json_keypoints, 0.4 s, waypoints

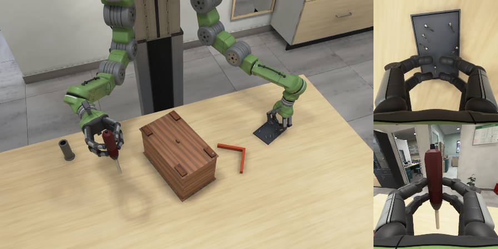R 728 -377 1216, 97 26 1, 26 -96 -5, 23, tips 19 -21 145, 18 18 144, -18 19 144, -18 -20 144. L 543 404 789, 5 -17 -98, -97 -26 0, 10, tips 18 13 130, 18 -13 131, -18 -13 131, -18 14 131. Base. Camera 1341 -361 1988, -61 23 -76, 34 94 0
{"right": {"points": [612.3, -407.8, 1215.3, 722.6, -356.1, 1217.2, 733.7, -397.4, 1214.9], "thumb": [18.6, -20.8, 144.5], "index": [18.4, 18.0, 144.1], "middle": [-18.4, 19.2, 144.5], "ring": [-18.4, -19.7, 144.3]}, "left": {"points": [537.2, 424.3, 907.0, 528.3, 400.1, 788.9, 557.1, 407.9, 788.9], "thumb": [18.4, 12.8, 130.3], "index": [18.4, -13.0, 130.6], "middle": [-18.4, -13.0, 130.5], "ring": [-18.4, 13.7, 131.0]}, "base": [0.0, 0.0, 0.000]}

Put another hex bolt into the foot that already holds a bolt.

{"right": {"points": [612.0, -407.6, 1216.0, 724.3, -363.0, 1217.5, 731.5, -390.1, 1216.0], "thumb": [18.6, 0.1, 135.5], "index": [17.4, -11.0, 129.1], "middle": [-19.4, -9.8, 130.5], "ring": [-19.4, 11.3, 129.3]}, "left": {"points": [537.2, 422.0, 878.7, 530.8, 397.5, 760.4, 558.9, 408.0, 760.5], "thumb": [18.4, 11.8, 130.3], "index": [18.4, -12.0, 130.6], "middle": [-18.4, -11.9, 130.5], "ring": [-18.4, 12.4, 130.5]}}
